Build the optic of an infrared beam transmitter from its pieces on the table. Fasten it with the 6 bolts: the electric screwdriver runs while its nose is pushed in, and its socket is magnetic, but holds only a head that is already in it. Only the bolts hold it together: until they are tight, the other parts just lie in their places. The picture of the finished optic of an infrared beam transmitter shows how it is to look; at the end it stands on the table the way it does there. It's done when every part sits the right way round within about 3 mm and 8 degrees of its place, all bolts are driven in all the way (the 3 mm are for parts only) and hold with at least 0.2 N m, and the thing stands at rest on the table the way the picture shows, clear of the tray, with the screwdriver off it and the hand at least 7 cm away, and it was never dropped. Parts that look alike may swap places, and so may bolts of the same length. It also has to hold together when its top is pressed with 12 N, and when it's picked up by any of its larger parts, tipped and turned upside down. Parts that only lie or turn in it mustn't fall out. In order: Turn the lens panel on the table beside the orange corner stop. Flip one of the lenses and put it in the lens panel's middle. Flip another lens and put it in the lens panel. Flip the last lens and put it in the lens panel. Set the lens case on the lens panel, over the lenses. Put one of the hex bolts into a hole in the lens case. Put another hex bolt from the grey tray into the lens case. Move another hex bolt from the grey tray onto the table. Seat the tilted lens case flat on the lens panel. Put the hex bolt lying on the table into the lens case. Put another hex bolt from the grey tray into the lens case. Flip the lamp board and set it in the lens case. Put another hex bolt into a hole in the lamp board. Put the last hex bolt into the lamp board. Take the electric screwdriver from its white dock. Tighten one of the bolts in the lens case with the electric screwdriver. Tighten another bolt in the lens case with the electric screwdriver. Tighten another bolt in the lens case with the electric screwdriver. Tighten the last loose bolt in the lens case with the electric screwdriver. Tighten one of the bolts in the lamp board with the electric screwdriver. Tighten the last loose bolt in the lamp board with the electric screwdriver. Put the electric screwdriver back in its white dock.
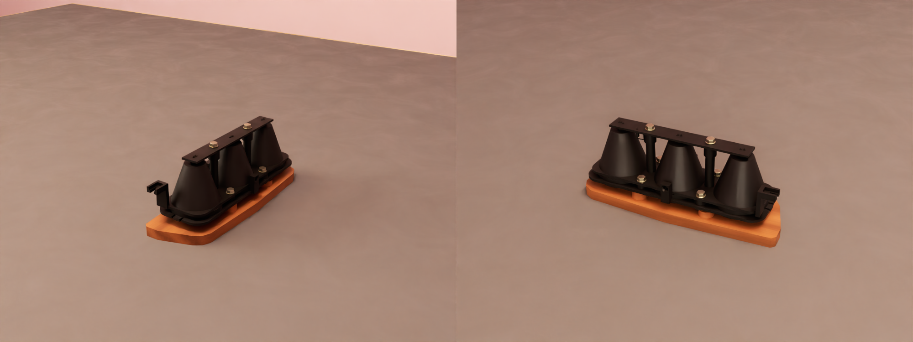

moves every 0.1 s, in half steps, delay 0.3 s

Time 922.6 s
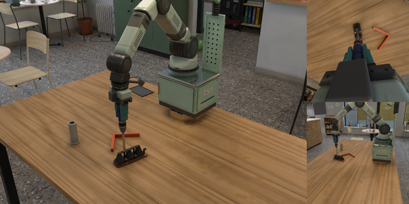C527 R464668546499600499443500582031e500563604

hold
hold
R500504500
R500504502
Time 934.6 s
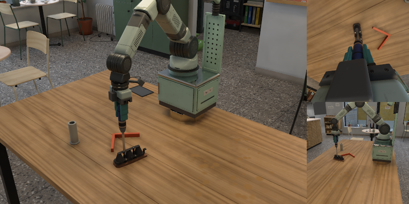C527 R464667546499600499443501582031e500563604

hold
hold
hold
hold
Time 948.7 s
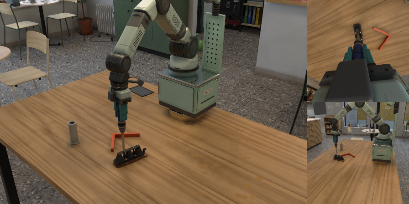C527 R463667545499600498443501582031e500563604

hold
hold
hold
hold
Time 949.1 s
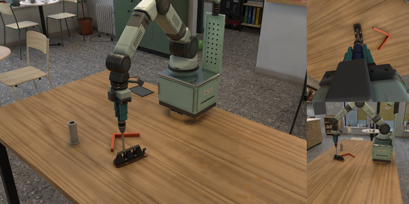C527 R463667545499600498443501582031e500563604

hold
hold
hold
hold
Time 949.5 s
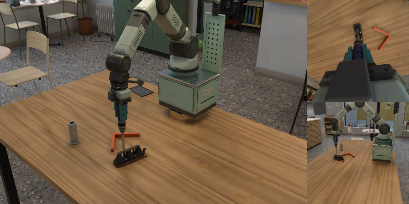C527 R463667545499600498443501582031e500563604

hold
hold
hold
hold
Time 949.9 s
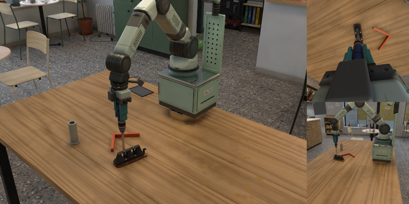C527 R463667545499600498443501582031e500563604

hold
hold
hold
hold
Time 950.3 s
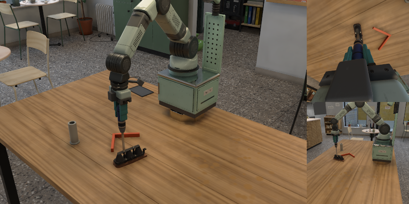C527 R463667545499600498443501582031e500563604

hold
hold
hold
hold
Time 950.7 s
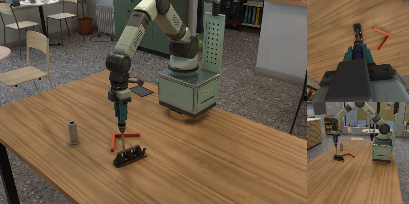C527 R463667545499600498443501582031e500563604

hold
hold
hold
hold
hold
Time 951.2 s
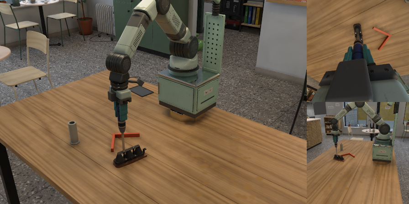C527 R463667545499600498443501582031e500563604

hold
hold
hold
hold
hold
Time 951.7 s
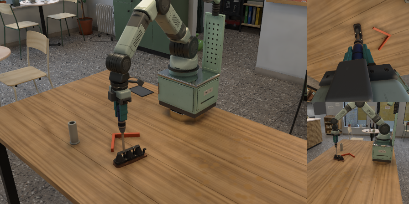C527 R463667545499600498443501582031e500563604

hold
R500504500
hold
hold
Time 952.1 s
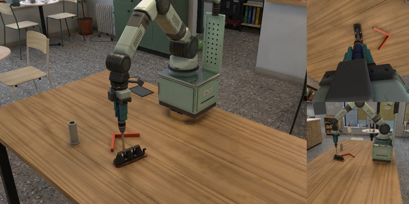C527 R463667545499600498443501582031e500563604

hold
hold
hold
hold
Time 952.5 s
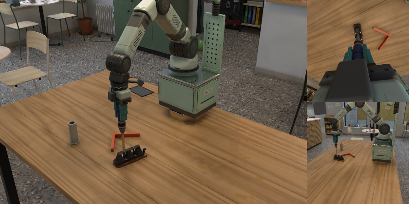C527 R463667545499600498443501582031e500563604

hold
hold
hold
hold
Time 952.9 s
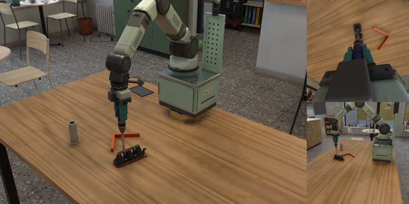C527 R463667545499600498443501582031e500563604

hold
hold
hold
hold
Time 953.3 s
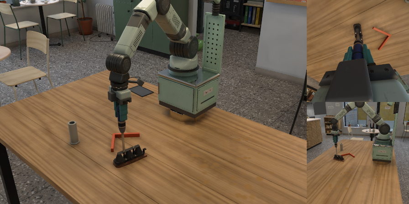C527 R463667545499600498443501582031e500563604

hold
hold
hold
hold
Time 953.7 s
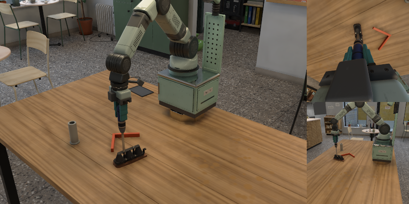C527 R463667545499600498443501582031e500563604

hold
hold
hold
hold
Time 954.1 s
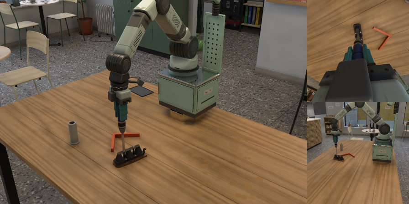C527 R463667545499600498443501582031e500563604

hold
hold
hold
hold
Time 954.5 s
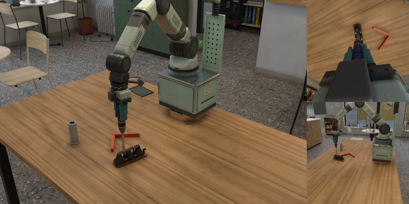C527 R463667545499600498443501582031e500563604

hold
hold
hold
hold
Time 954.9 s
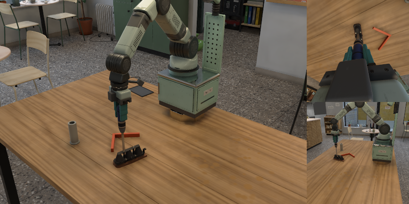C527 R463667545499600498443501582031e500563604

hold
hold
R500504502
R500506502
